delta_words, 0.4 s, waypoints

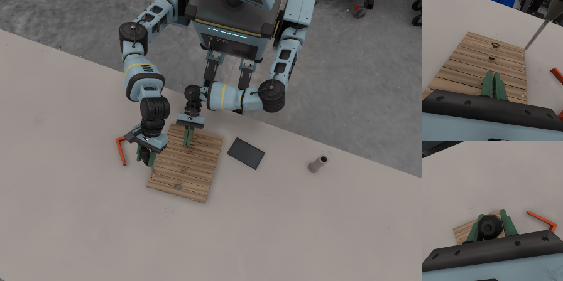R -191 832 316, -24 84 -49, -89 0 45, 34. L -58 973 450, -15 56 -82, -98 1 18, 4. Base. Camera 1811, 4 90 43, 100 -5 0

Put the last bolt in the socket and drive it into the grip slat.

R left 15 down 18 near 8 tipaway 0 close 34 L right 0 open 3 B500500500
